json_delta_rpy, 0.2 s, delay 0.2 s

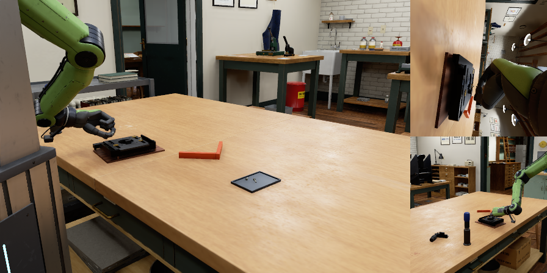R 32 -622 68, -84 -18 -51, 13 -98 14, 0, tips 18 41 106, 19 54 107, 6 43 71, -10 41 63. Base. Camera -583 324 389, 29 -91 -29, -95 -30 -1

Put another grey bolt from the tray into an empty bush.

{"arm": {"position": {"x": -1.9, "y": 1.3, "z": -5.2}, "rotation": {"roll": 0.2, "pitch": 0.5, "yaw": -2.0}}}
